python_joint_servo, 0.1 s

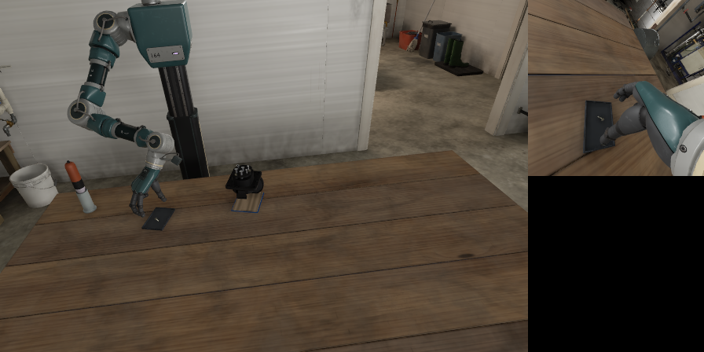R joints 40 22 -75 87 9 -93 109, 516 -70 71, 0 0 -100, 70 -71 0, 81, tips 15 -2 125, 24 93 126, 6 95 125, -10 41 66, -21 39 59. Torso joints 836. Base. Camera 1443 253 761, -83 7 -56, 12 99 -6
arm.servo_j([0.690, 0.387, -1.309, 1.513, 0.156, -1.619, 1.908])
arm.gripper.move(0.081)
arm.move_thumb(0.015, -0.002, 0.125)
arm.move_index(0.024, 0.093, 0.126)
arm.move_middle(0.006, 0.095, 0.125)
arm.move_ring(-0.010, 0.041, 0.066)
arm.move_little(-0.021, 0.039, 0.059)
torso.move(0.836)
base.move(0.000, 0.000, 0.000)

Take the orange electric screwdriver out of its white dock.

arm.servo_j([0.734, 0.425, -1.266, 1.651, 0.201, -1.751, 1.873])
arm.gripper.move(0.071)
arm.move_thumb(0.015, 0.003, 0.124)
arm.move_index(0.024, 0.089, 0.126)
arm.move_middle(0.006, 0.089, 0.125)
arm.move_ring(-0.010, 0.041, 0.067)
